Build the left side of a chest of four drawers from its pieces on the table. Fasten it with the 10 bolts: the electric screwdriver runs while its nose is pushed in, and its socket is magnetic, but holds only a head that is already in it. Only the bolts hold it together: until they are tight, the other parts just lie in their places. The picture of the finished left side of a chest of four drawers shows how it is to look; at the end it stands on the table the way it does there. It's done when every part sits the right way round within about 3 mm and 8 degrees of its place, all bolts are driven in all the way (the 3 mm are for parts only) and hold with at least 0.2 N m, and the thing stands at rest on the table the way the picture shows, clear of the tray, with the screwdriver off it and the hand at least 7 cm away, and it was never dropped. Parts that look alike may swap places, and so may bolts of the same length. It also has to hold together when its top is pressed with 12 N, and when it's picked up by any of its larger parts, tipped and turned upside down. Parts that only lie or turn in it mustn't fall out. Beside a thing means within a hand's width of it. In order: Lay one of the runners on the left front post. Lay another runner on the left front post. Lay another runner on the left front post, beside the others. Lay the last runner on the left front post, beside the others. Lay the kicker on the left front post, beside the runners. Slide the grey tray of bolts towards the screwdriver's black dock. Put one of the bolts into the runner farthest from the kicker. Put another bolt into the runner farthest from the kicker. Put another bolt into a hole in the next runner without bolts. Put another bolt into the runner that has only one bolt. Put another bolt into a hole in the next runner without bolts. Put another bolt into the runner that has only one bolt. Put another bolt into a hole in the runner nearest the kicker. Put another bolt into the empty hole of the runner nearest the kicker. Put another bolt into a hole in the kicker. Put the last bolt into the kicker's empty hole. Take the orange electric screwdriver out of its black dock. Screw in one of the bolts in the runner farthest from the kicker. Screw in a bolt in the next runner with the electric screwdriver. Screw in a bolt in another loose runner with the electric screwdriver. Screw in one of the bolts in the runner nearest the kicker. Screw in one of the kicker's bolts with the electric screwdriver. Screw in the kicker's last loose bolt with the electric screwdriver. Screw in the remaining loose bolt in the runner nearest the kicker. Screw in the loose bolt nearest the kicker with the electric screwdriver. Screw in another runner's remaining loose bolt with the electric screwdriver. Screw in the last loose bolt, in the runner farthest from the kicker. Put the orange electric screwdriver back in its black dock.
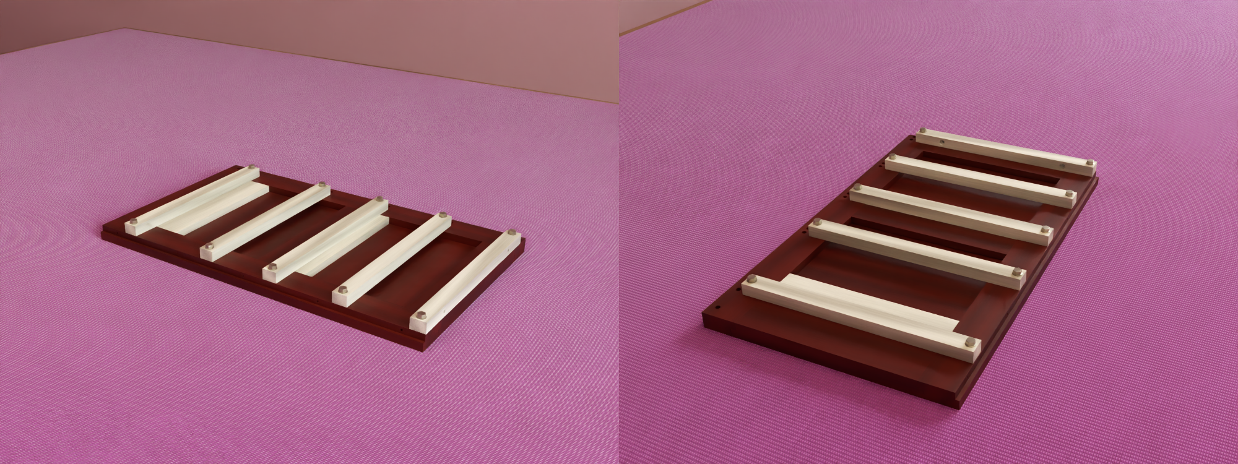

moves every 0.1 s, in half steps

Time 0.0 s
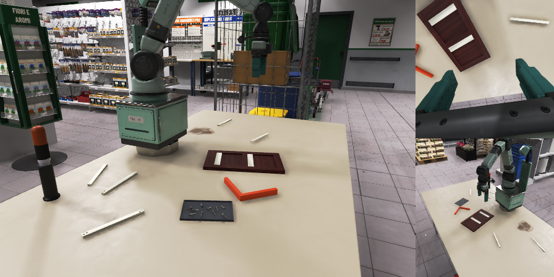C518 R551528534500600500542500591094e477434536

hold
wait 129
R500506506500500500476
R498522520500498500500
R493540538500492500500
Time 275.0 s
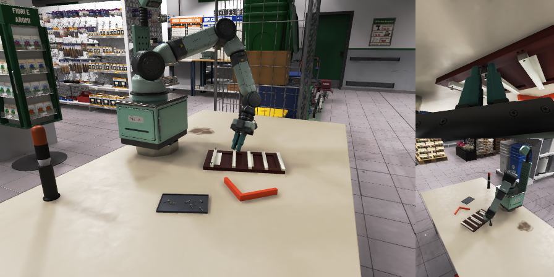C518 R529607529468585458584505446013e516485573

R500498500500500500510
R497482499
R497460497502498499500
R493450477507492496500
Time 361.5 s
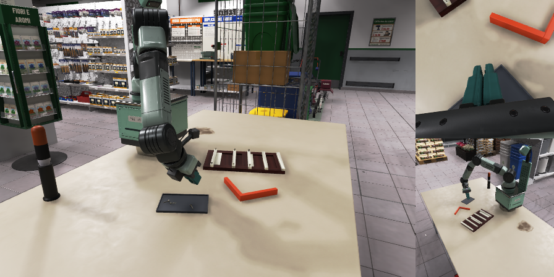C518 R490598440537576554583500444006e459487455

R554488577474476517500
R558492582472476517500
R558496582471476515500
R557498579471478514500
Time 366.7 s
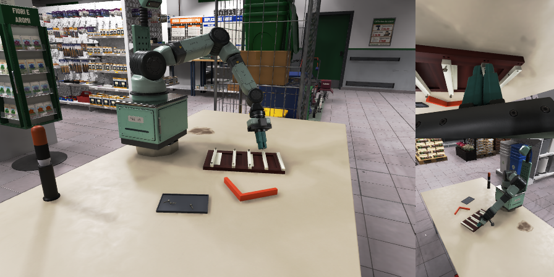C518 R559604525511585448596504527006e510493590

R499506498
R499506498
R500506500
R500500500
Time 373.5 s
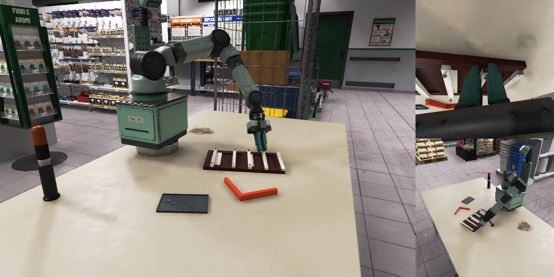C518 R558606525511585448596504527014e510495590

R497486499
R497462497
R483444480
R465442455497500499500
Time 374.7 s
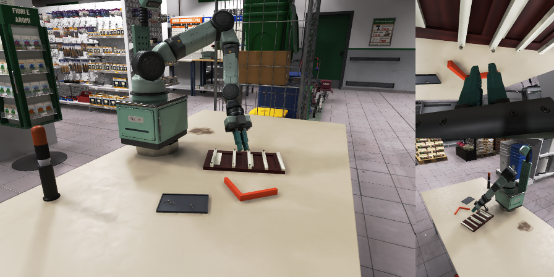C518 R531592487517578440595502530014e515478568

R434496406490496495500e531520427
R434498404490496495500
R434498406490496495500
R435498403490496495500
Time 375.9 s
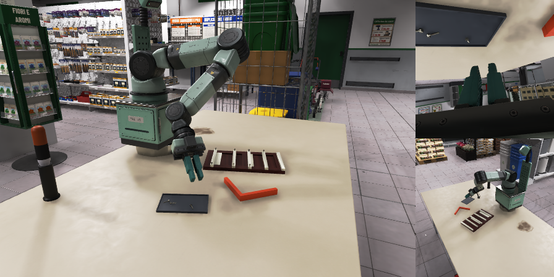C518 R490593429528565429593500537014e522500506

R477532474
R491518490
hold
hold
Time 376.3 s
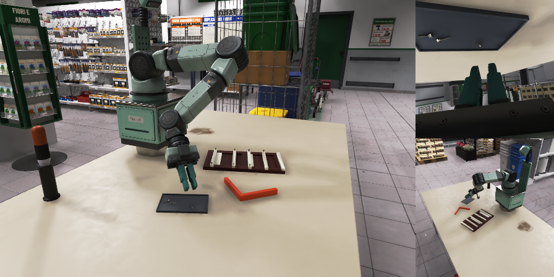C518 R486597426529564429593500537014e521506502

hold
hold
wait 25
R503510495
R504530486
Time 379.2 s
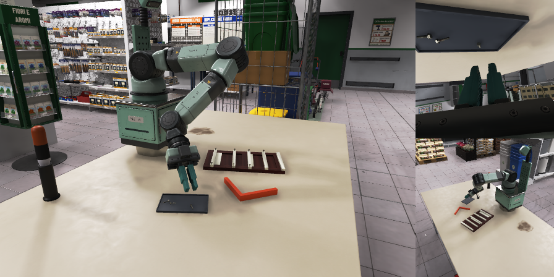C518 R487599425529564429593500537014e521506502

R505542482
R503544484e498542488
R501532489
R499522496
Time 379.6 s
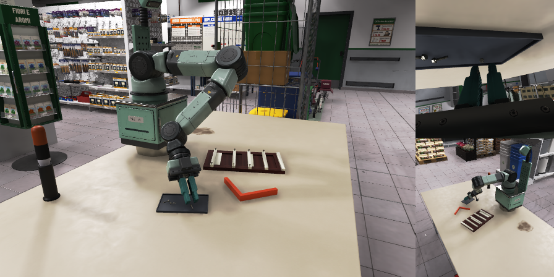C518 R487607422528564429593500537014e520514499

R500514500
R498508501
R498506501
R498506501
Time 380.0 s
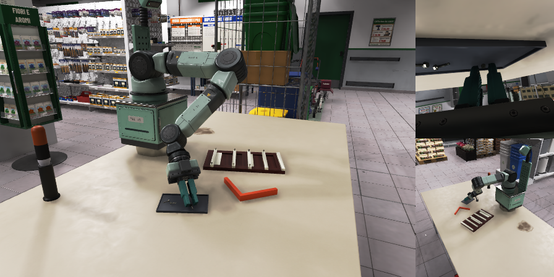C518 R487608422528564429593500537014e520516499

hold
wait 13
R501502502502500499486
hold
R499502503
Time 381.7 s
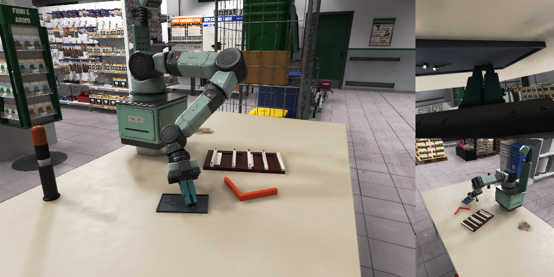C518 R487609422529564429593500537006e520516498

hold
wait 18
R500500500
R501484502503502501500
R501464504505504503500e504456511
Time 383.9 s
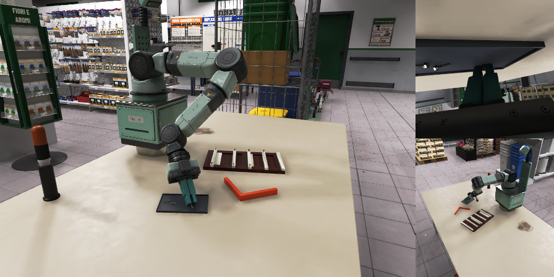C518 R487608422528564429593499537006e520514499

R510456512512512505500
R519458521521520506500
R527466531526526509500
R532476536528526508500
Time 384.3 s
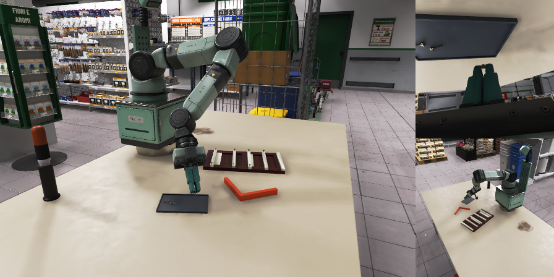C518 R490600425519572434596499527006e520496504

R537484538527526506500
R538490540527526504500
R541492542528526504500
R542494541530526501500
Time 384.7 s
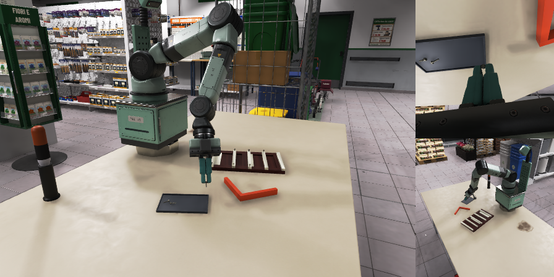C518 R498597435503586449600499506006e513477505

R543496543529526499500
R546498544529526499500
R546498544529524499500
R548500546528526497500
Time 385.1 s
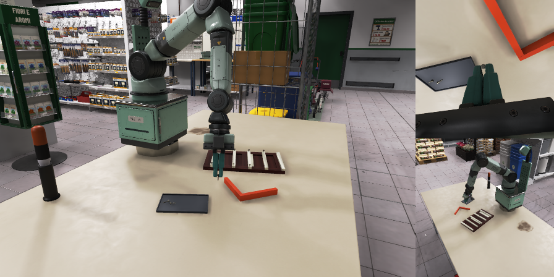C518 R507596443497594465599500489006e502467497

R548500546527526493500
R548498546527526491500
R546496544529526491500
R546498546529526491500
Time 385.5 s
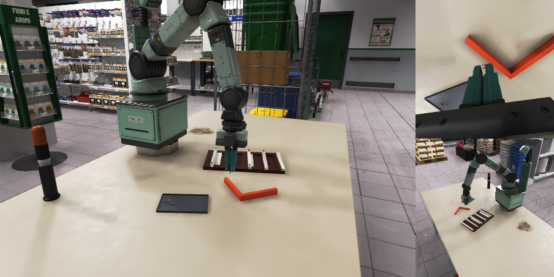C518 R518596454497599488595499468006e494465488

R544498545526524490500e471508461
R546496546525526488500
R549496543525526486500
R551496542525526486500
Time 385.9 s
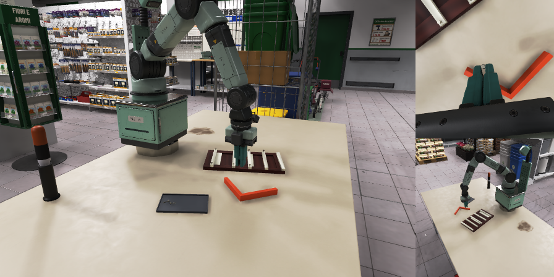C518 R528595463505600506587499451006e489467482

R549498543525524486500
R549498543524526484500
R551500541522526483500
R553502540521526481500
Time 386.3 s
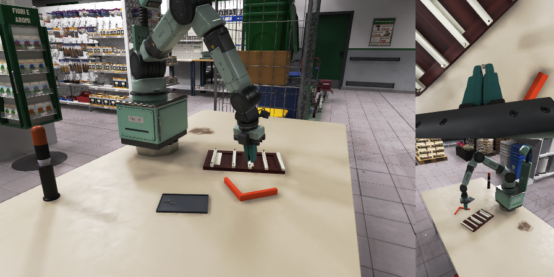C518 R537594471516597520578500437006e485470476

R553508540521526479500
R552510538519526479500
R547518535517524480500
R541528529515522481500
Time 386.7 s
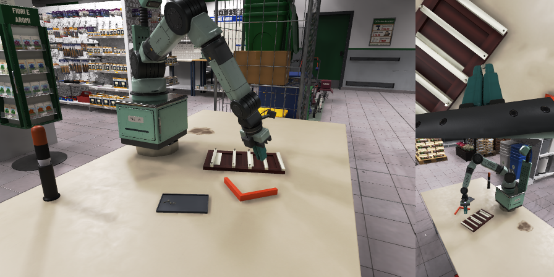C518 R549596479534590528565500424006e482477469

R524536517510516486500
R510536505
R502522499501502497500
hold
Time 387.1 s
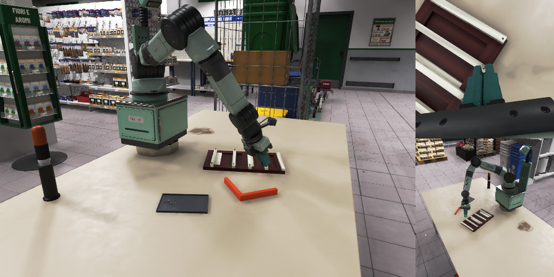C518 R553602482543585530557500418006e480487463

R498502501
hold
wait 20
R500502500
R498506501
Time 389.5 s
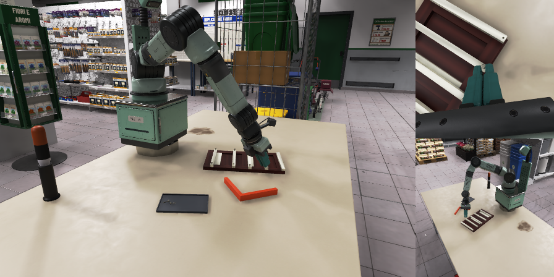C518 R553603482544585530557500418006e480487463

R497508503
R499508503
R500506500
R499504498
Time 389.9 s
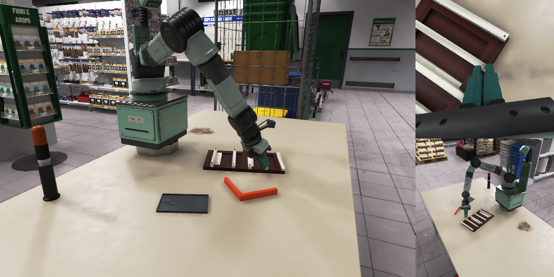C518 R553605483544585530557500418006e480488463

R499504498
R500506500
R498508501
R498508501
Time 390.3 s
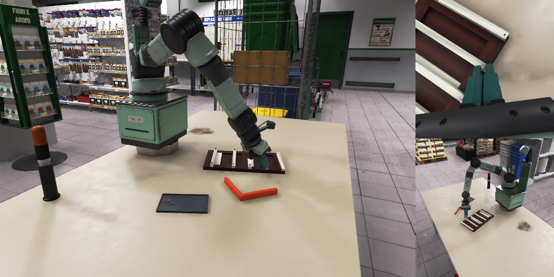C518 R552606483544585530557500418006e480489462

R500508500
R500506500
hold
hold
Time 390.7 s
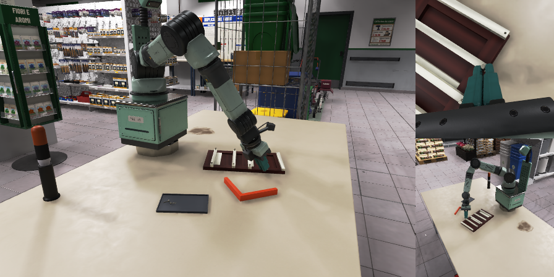C518 R552607483544585530557500418006e480490462

hold
hold
hold
hold
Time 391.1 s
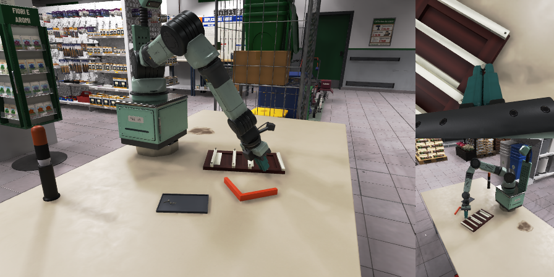C518 R552607483544585530557500418006e480490462

hold
hold
hold
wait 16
R500500500500500500515
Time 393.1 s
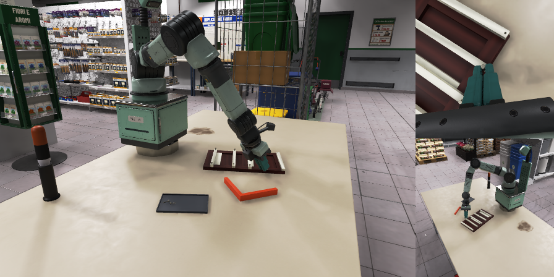C518 R552607483544585530557500418006e480490462

R500500500500500500508
R500500500500500500512
R498482501
R495458497
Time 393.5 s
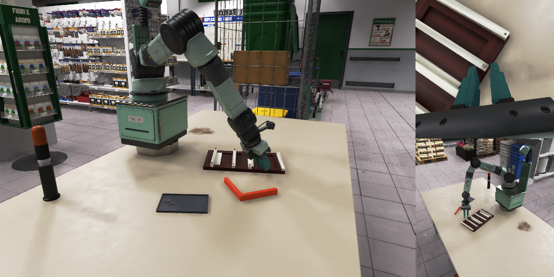C518 R552606483544585530557500418021e480489462

R476442483
R449442464501500497500
R425458448503502495500
R414476441505504494500e389492462
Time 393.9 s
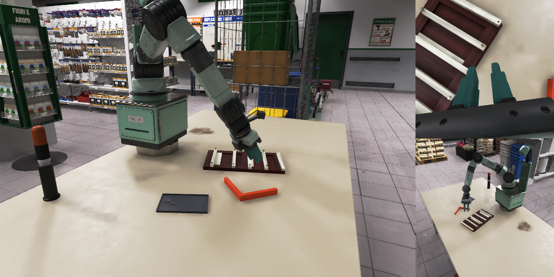C518 R540594474546584530556499417024e468480460

R410492441506504494500
R407500437508506491500
R406506436509508489500
R406506436508508487500
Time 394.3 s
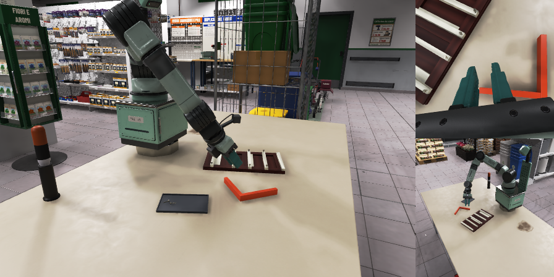C518 R521594461553578532552500415024e443484453

R408504435508508487500
R407504431508508487500
R410502434508508487500
R407502433508508487500
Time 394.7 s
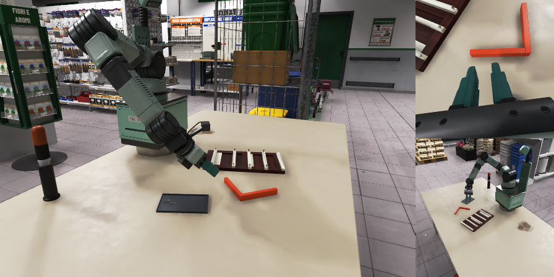C518 R501595447563571533547500412024e419491452

R408502435507506489500e416534512
R406504436505506490500
R409510439504504492500
R411520438503504495500
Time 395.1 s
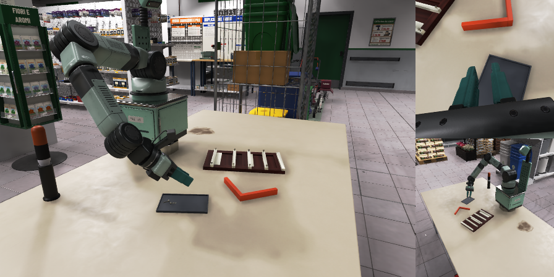C518 R482596434568565533544500410024e403498455

R432530452501502497500
R454538468
R476532485
R492516494500500500500
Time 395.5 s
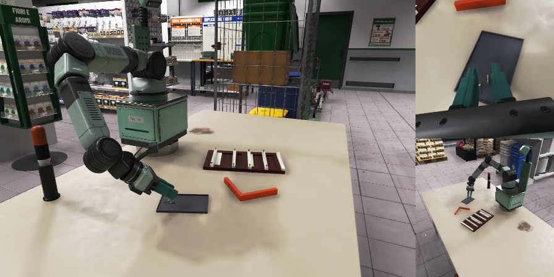C518 R473602428569564533543500410024e400505455

hold
hold
hold
hold
hold
R500500500
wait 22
R500500500500500500487
R500512500
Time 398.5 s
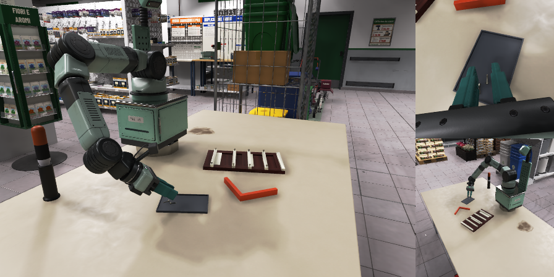C518 R473603428569564533543500410024e400506455

R503528501500498500500
R501530502
R500520500
R499510498
